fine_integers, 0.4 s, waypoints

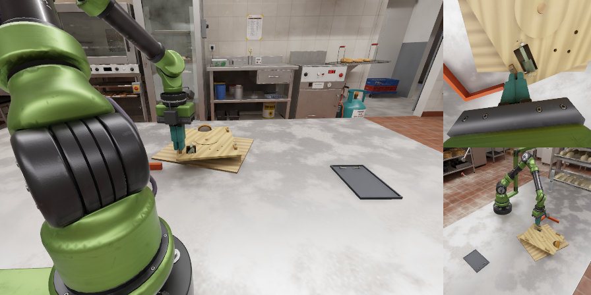R 386 -12 63, 0 0 -100, -18 -98 0, 5. Camera -174 -122 314, 90 -2 -43, -3 -100 -1
38555,-1191,6300,31258,-2830,28,489

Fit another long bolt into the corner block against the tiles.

38548,-1148,6200,31284,-2667,-17,605
